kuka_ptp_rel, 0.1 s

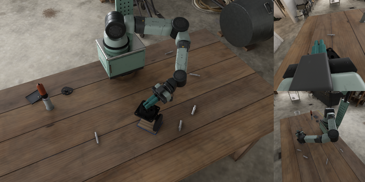R joints -70 91 -74 105 14 42 94, 469 -62 208, 17 -94 -29, -98 -18 0, 5. Camera 1028 -410 1113, -57 29 -77, 44 90 2

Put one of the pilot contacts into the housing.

PTP_REL {A1 -0.44, A2 1.66, A3 -0.32, A4 -0.86, A5 -0.33, A6 1.25, A7 1.02}
GRIP(0.1)
